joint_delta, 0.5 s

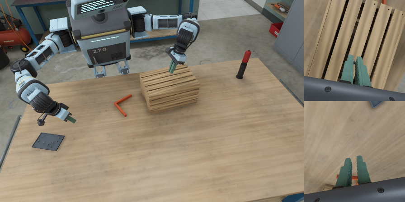R joints 116 43 -84 70 106 -90 77, 597 -275 125, -14 32 -94, -77 -63 -10, 12. L joints 128 67 -85 102 111 -87 -47, 496 319 218, 4 -34 -94, -100 -9 0, 6. Torso joints 357. Base. Camera 1342 -26 931, -66 17 -73, 30 95 -4

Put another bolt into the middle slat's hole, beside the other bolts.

R478547481443386504248500 L504591504484425397397494 T503
